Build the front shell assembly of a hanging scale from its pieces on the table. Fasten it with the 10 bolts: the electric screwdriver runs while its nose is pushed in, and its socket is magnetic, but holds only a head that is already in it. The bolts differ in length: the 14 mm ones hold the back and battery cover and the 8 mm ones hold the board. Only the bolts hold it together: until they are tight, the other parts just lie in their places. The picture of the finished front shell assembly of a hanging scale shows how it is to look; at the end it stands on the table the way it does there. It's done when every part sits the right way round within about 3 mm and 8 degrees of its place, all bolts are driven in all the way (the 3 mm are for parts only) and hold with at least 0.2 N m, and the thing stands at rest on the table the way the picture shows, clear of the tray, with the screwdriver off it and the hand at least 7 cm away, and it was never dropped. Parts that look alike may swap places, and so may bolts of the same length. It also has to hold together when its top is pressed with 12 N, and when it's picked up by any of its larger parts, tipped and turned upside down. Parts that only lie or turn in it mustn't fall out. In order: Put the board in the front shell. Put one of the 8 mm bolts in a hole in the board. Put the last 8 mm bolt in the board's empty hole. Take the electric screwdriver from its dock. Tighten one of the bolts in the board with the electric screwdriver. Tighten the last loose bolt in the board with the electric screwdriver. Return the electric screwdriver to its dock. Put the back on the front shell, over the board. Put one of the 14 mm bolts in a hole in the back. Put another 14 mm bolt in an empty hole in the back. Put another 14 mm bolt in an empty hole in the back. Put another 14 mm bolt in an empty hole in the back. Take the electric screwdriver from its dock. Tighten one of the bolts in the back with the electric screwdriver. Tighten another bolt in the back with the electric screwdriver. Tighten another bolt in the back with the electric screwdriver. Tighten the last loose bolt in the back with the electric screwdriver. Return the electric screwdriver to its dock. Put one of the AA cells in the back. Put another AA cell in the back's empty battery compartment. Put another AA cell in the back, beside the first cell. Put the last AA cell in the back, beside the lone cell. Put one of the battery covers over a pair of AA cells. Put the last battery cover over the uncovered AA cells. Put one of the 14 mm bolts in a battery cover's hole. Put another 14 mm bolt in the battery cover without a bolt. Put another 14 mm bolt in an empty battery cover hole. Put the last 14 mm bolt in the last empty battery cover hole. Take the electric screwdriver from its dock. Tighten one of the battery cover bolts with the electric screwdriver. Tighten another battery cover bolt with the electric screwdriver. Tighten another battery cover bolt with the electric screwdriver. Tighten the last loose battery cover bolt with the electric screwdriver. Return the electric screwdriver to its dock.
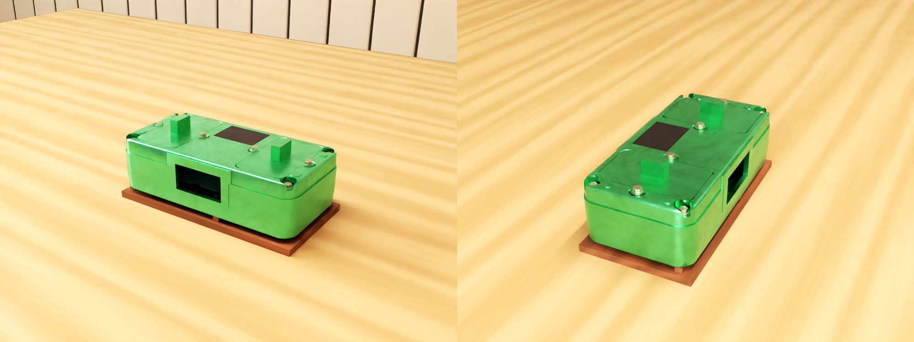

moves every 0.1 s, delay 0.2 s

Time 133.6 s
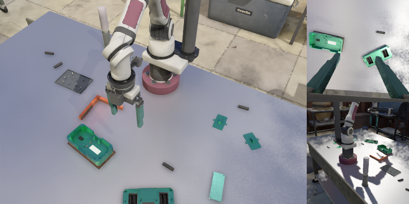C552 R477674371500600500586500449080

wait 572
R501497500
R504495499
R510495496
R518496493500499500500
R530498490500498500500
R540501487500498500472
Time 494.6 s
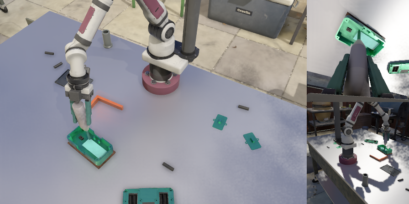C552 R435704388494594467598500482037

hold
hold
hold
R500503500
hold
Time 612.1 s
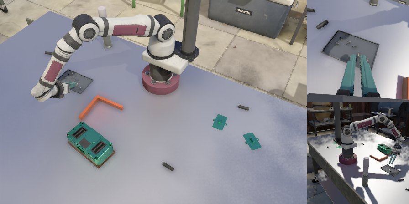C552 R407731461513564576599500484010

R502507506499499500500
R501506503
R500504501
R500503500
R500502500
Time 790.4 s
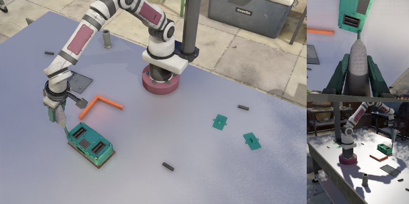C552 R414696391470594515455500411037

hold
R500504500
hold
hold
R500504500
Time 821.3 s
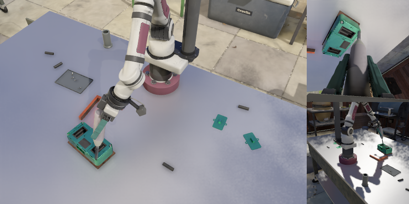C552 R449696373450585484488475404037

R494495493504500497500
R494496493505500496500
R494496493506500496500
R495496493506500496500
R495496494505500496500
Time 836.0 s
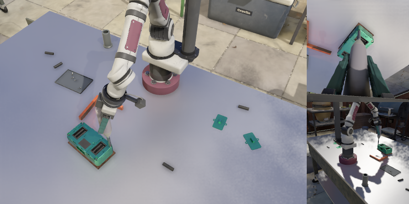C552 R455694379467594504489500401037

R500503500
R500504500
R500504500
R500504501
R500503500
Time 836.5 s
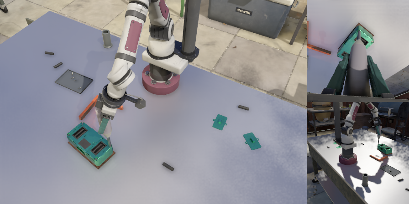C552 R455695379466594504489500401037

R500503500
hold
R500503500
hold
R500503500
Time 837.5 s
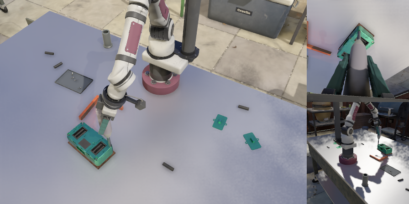C552 R455696379466594504489500401037

hold
R500503500
hold
R499504500
hold
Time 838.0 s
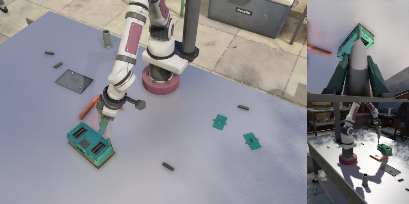C552 R455696379466594504489500401037

hold
hold
hold
R500503500
hold
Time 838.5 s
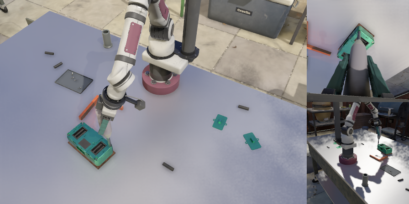C552 R454696379467594504489500401037

R500503500
hold
R500503500
hold
R500503500
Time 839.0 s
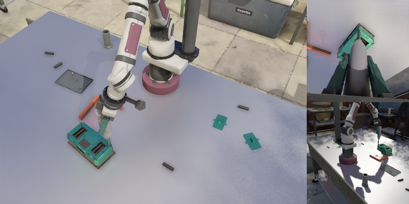C552 R455696379467594504489500401037

hold
R500503500
hold
R500503500
hold
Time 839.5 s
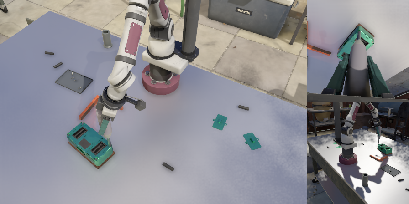C552 R455696379466594504489500401037

R500503500
hold
R500503500
hold
R500503500
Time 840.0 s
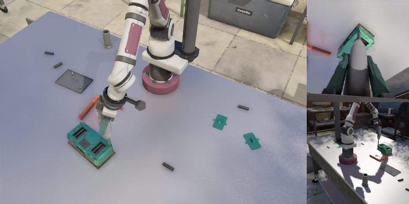C552 R455697379466594504489500401037

hold
R500503500
hold
R500503500
hold
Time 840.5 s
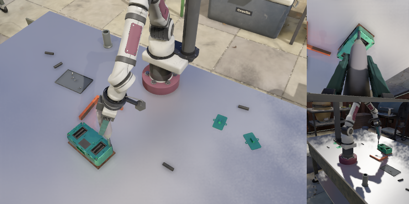C552 R455697379466594504489500401037

R500503500
hold
hold
hold
R500504501
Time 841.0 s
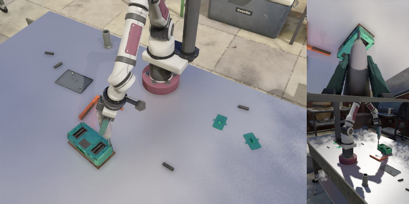C552 R455697379466594504490500401037

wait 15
R500503500
R500502500
R500499500
R500498500
R500498500
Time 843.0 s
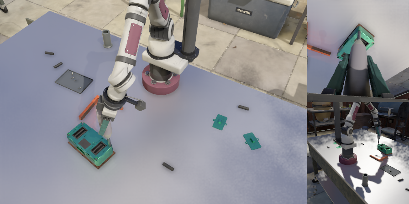C552 R455697379466594504489500401037

R499498501
R498499502499500499500
R496499503498500498500
R495499504498500497500
R494499506497500496500
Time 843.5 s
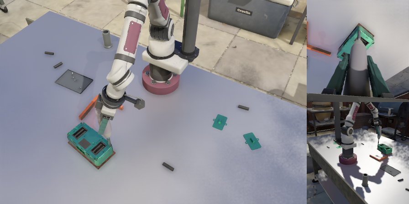C552 R454696379468595502489498401037

R492500507496500496500
R491500507496501495500
R491500507496501495500
R491501507495500495500
R492502507495500495500
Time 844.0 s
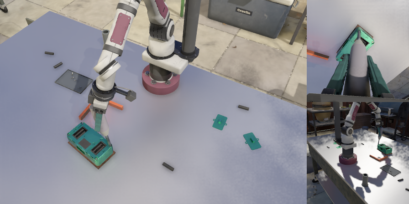C552 R451696382480598494488491401037

R493503506495501495500
R495503504496501496500
R497503502497500497500
R498503501498500498500
hold
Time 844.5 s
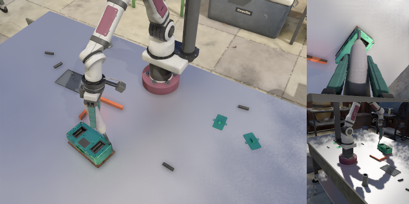C552 R447696385489598485487484402037

R501502499
R503501498500500500500
R504500497501500501500
R506499496502500502500
R507497495503500504500
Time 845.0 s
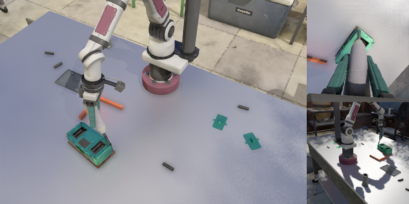C552 R448697385488598486487485402037

R507495494504500504500
R507494494504500504500
R508495494504500504500
R507495494504500505500
R506495495505500506500
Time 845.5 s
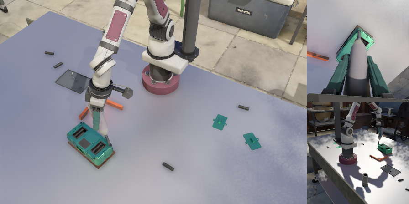C552 R451696382479598494488491401037

R505495496504499505500
R503495497503500503500
R502496498502500502500
R501497499501500502500
hold
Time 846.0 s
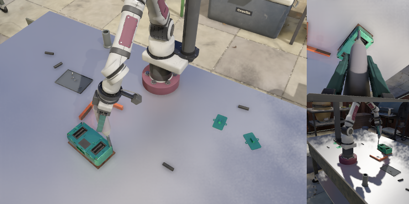C552 R454693380470596501488497401037

hold
hold
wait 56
R500495501
R500490502
R498484504500501499500
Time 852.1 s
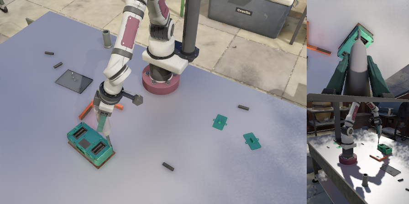C552 R454693380469595502488498401037

R494480509500503499500
R488479520499507499500
R483482532498511498500
R482487542499515497500
R482491547499518497500
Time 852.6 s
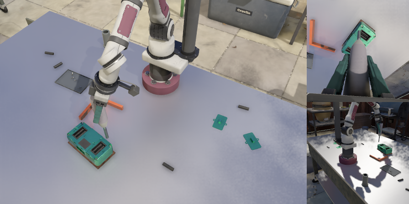C552 R450684386471596502481496402037

R483495550499518497500
R484497552500518497500
R486497552501518498500
R487497552501518498500
R488498553501519498500
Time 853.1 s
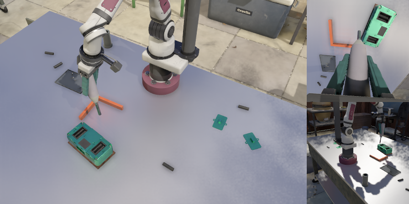C552 R441681412479598507451496413037

R490498553501519498500
R492498552501518498500
R492499552502518498500
R493498553502519499500
R494497553503519499500
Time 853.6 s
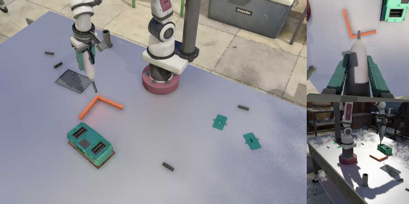C552 R435680441487598512425498434037

R494497554503518499500
R495497554503518499500
R497497554503518499500
R498497553504518499500
R499497553504518499500
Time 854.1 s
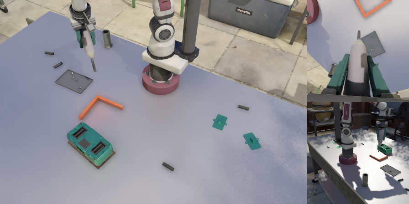C552 R432679469494598517407501463037

R500497553504518499500
R501497553505519500500
R501498553505518500500
R502498554505518500500
R504498554505518500500
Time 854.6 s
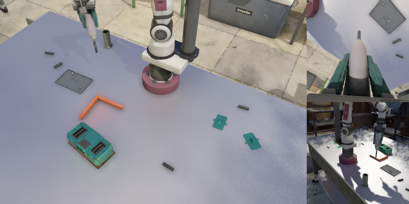C552 R431678498503597523400503497037

R505499554506518500500
R506501553506517501500
R508505552506516501500
R510512547505514501500
R508526532504509500500
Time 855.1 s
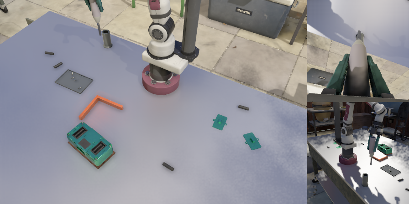C552 R434679527510596528404502529037

R504537516
R501538505501501500500
R500533500
R500526499
R500519499
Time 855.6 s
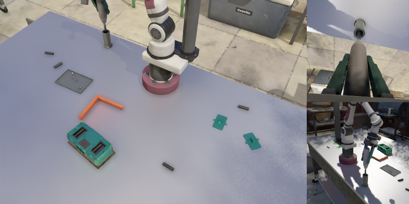C552 R437695539514594531408500540037

R500513499
R500509499
R500506500
R499505500
R500504500
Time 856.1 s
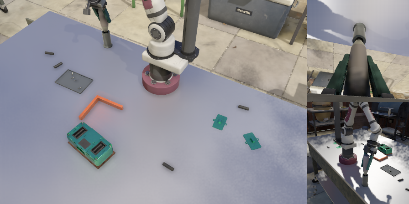C552 R437704539513594530408500540037

R500504499
R500504500
R500504500
hold
R500500499
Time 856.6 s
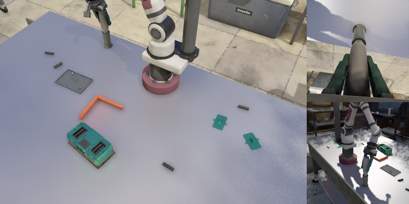C552 R437707539513594530408500540037

hold
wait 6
R501502499499500500525
hold
hold
R500500500500500500500
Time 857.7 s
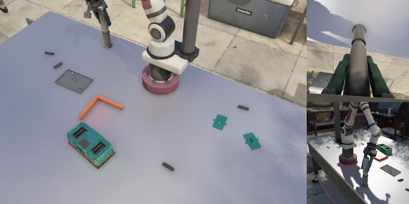C552 R437708539513594531408500540047

hold
hold
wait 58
R500498499
R499493498
R498488496
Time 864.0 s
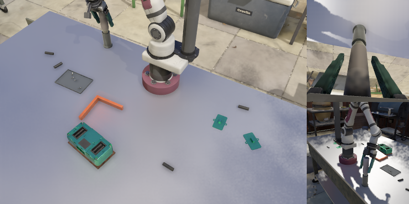C552 R437707538513594531408500540062

R498483495
R497477492
R495467488
R493458486500500500494
R491453485
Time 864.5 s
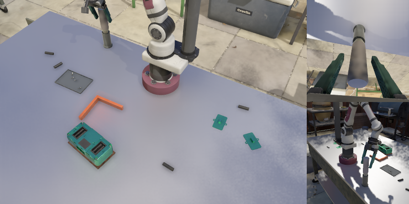C552 R435696535513594531408500540062

R484458485498499499500
R468475487496498500500
R455491490495498501500
R449504493494498501500
R447511495494497502500
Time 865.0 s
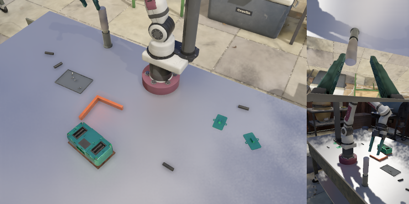C552 R422678527512596527407501538056

R447515495494496503503
R447518495494496503500
R448522496494496503500
R450525496495496503495
R453529495495496504500
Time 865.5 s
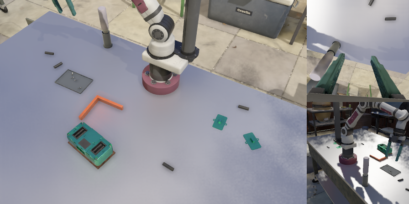C552 R394686524509598516405503532059

R456534495494496504500
R460539496494497504500
R467543496494497504500
R475547497495496504500
R482546499495497504500
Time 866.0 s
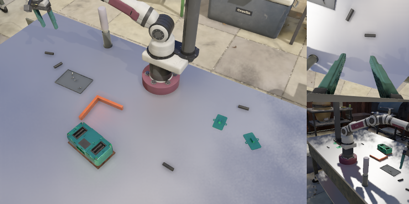C552 R372705521504600506404503526054

R488540500496498503500
R493532501498498502500
R496525501499499502500
R498520500
R499514500
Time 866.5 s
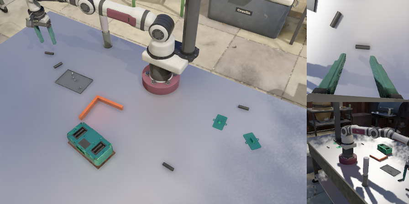C552 R367724520501600500402501522054

R499510500
R499505501
hold
hold
hold
